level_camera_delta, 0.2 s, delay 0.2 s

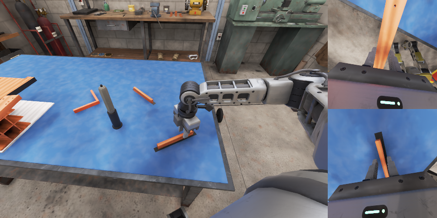R 83 462 324, 0 100 -1, 42 -1 -91, 27. L -397 214 123, 0 100 0, 100 0 9, 34. Base. Head -23 45. Camera 1264, 0 71 71, 100 0 0

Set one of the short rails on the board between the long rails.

R499520500500500500500 L500500500500500500490 B500500500
